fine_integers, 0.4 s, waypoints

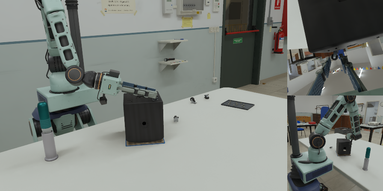R 543 164 965, 50 82 -28, -85 53 1, 34. Base. Camera 1262 -368 1216, -79 55 -28, 58 81 -5
54319,16404,96503,-9296,16796,7057,3438,0,0,0

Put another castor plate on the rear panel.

53044,14879,99881,-10298,16293,6993,3441,0,10,0
